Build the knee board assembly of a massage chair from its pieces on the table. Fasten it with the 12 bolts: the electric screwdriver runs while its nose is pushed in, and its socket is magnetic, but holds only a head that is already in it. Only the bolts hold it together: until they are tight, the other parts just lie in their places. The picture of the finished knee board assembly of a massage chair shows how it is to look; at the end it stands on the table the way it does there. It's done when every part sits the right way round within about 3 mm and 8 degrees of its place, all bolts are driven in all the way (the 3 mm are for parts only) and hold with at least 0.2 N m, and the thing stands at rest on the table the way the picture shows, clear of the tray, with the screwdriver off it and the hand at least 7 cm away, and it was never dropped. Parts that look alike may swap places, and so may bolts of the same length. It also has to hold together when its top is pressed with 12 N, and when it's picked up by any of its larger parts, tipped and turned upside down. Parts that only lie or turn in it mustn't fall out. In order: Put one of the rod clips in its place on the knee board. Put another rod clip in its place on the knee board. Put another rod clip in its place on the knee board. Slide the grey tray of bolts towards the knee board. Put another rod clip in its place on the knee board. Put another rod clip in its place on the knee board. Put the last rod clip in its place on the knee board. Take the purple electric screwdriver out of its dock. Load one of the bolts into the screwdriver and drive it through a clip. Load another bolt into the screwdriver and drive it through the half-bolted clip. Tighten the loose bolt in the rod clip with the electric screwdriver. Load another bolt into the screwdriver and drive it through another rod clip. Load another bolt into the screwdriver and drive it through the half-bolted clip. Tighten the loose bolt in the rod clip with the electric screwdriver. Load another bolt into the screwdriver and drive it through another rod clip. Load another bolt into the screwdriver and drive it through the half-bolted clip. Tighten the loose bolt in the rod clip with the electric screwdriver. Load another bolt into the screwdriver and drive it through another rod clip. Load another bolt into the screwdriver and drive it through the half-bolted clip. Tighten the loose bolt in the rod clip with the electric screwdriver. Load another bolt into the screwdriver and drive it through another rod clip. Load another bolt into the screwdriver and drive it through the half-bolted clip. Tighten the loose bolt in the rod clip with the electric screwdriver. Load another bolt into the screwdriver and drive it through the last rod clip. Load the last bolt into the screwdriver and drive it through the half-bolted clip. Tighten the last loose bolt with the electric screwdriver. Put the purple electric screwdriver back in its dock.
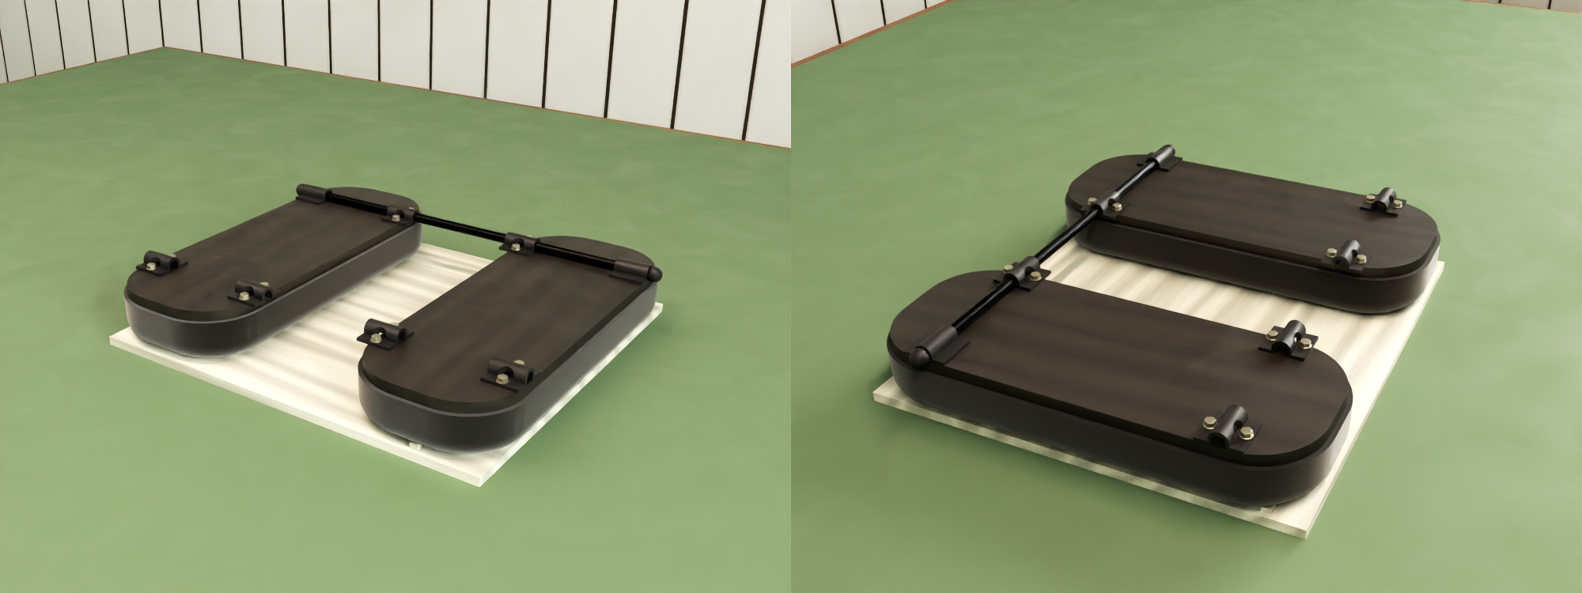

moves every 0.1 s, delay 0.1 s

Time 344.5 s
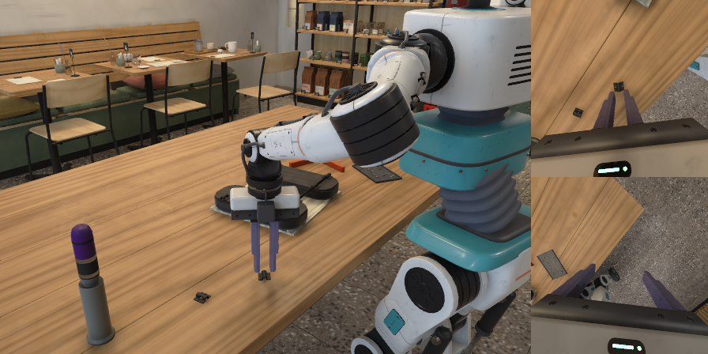C524 R682573594499600499598500482112e731530544 L498634438500600501600500508021e532538376

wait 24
L500504502
L500511506
L500515507
L500514504
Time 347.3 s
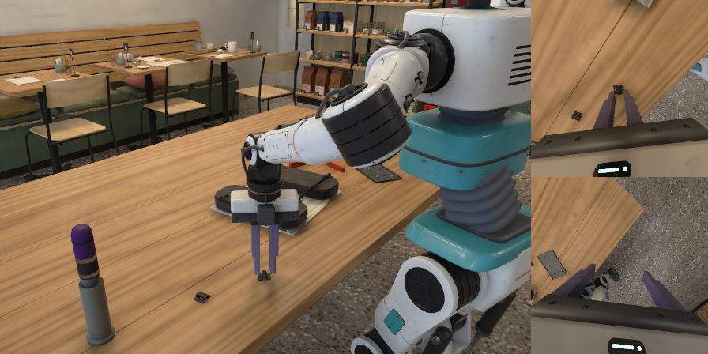C524 R682573594499600499598500482112e731530544 L498638439500600501600500508021e528539378

L500510501
hold
hold
hold
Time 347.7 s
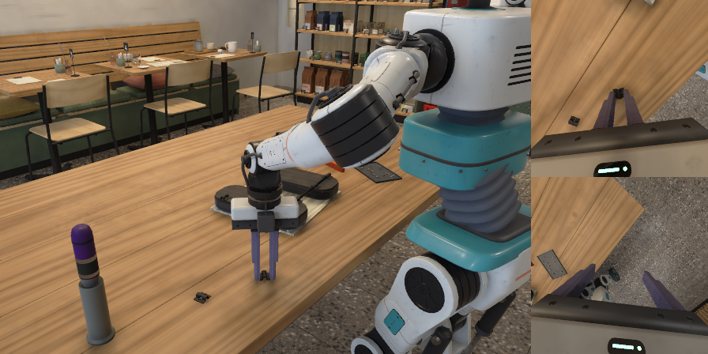C524 R682573594499600499598500482112e731530544 L498641440500600501600500508021e526539378

L500500500500500500480
hold
hold
hold
hold
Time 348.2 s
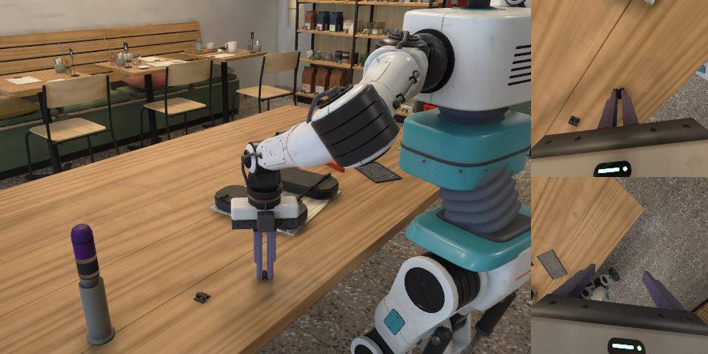C524 R682573594499600499598500482112e731530544 L498641440500600501600500508011e526539378

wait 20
L500498500
L500491500
L500482502500501500500e506499497
Re500502501 L500471507499503500500
L498464515499505500500e497499502
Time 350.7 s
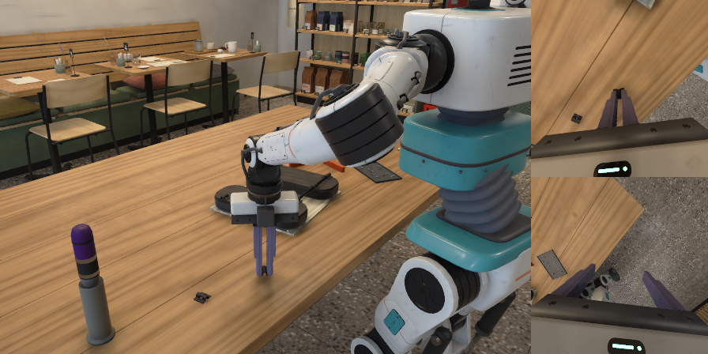C524 R681574594499600499598501482112e731532544 L498635440500600501600500507011e528538377

Re500497499 L496465525500507500500
L493470533500509500500e470504515
L492474539499510499500
L492479544500510499500
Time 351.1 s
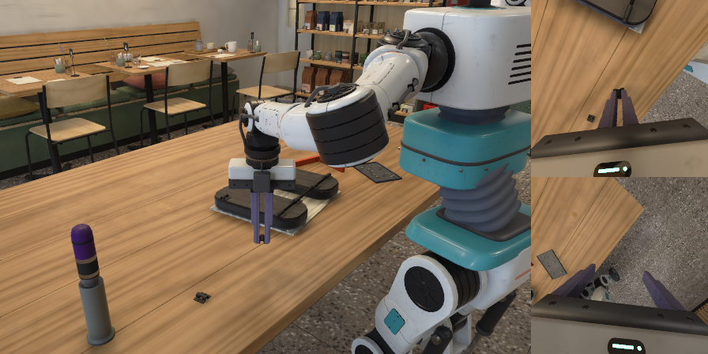C524 R682573594499600499598501482112e731531544 L496620452500600500600501495011e516539383

L491485547501510500500
L491488548501510500500
L490490549500510500500
L489493549500510500500
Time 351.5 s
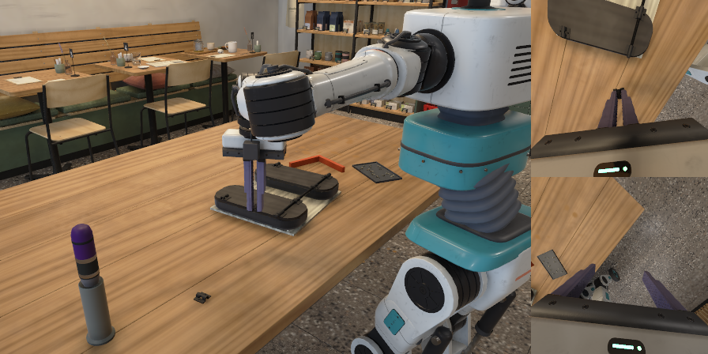C524 R682573594499600499598500482112e731531544 L492614472500600500598500480011e497535401

L489496549501509500500
L489499549501509501500
L489501549501510501500
L490503549501510500500e484492550
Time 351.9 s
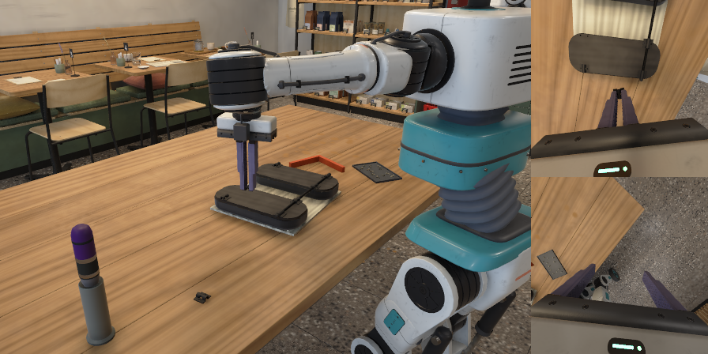C524 R682573594499600499598500482112e731531544 L487612494500600500594500466011e485532423

L491505549501510500500
L491507547501510501500
L492511542501509501500
L493514536501507500500e498501537
